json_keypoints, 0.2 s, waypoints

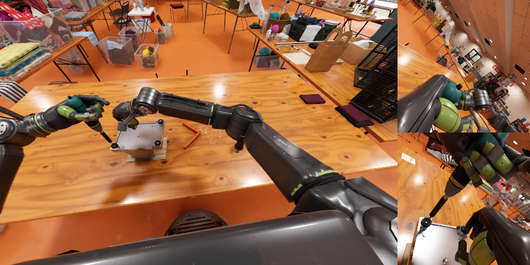R 500 237 190, 13 22 -97, 48 84 26, 5, tips 18 33 106, 18 61 108, 6 43 74, -10 40 66, -21 39 60. L 425 237 349, -27 -96 1, -96 27 -2, 20, tips 15 -22 124, 15 -71 125, 7 -44 74, -10 -37 71, -22 -33 68. Base. Head -8 52. Camera 98 -7 609, 61 -9 -79, -14 -99 0
{"right": {"points": [484.8, 210.7, 305.6, 493.9, 227.2, 186.4, 505.7, 247.8, 192.7], "thumb": [17.8, 32.7, 106.0], "index": [18.0, 61.1, 107.5], "middle": [6.4, 43.4, 74.3], "ring": [-9.7, 39.9, 65.9], "little": [-21.5, 39.3, 59.6]}, "left": {"points": [457.5, 352.3, 348.0, 405.9, 242.1, 348.2, 444.9, 231.3, 349.1], "thumb": [14.6, -22.3, 124.4], "index": [14.8, -71.5, 125.2], "middle": [6.6, -43.9, 74.4], "ring": [-9.7, -36.7, 71.1], "little": [-21.7, -33.3, 68.2]}, "base": [0.0, 0.0, 0.000], "head": [-0.136, 0.904]}

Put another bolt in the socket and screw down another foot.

{"right": {"points": [485.0, 209.2, 305.8, 493.8, 225.9, 186.7, 505.8, 247.0, 193.1], "thumb": [17.8, 32.6, 106.0], "index": [17.9, 60.9, 107.3], "middle": [6.1, 43.5, 74.0], "ring": [-9.8, 40.6, 65.0], "little": [-21.2, 39.3, 58.9]}, "left": {"points": [457.3, 350.3, 336.8, 405.7, 240.1, 336.2, 444.6, 229.3, 337.1], "thumb": [15.6, -23.3, 124.4], "index": [14.7, -71.4, 125.2], "middle": [6.1, -43.7, 73.3], "ring": [-10.0, -42.7, 60.1], "little": [-20.9, -39.2, 52.2]}, "base": [0.1, 0.4, 0.000]}
